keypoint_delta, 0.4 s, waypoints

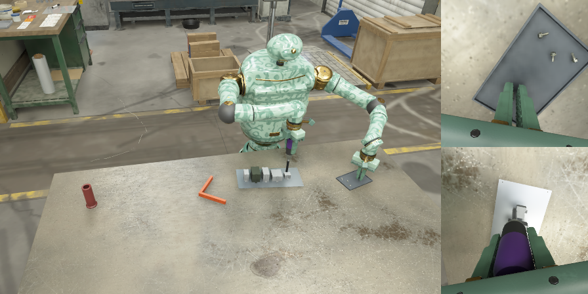R 331 921 1239, 1 100 0, 47 0 -88, 37. L 687 1074 1220, 0 100 0, -77 0 64, 7. Base. Camera 1090, 1 59 80, 100 -1 0

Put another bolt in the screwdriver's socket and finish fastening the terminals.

R500500503508499485493499514 L500501500497500502504500497 B500500500
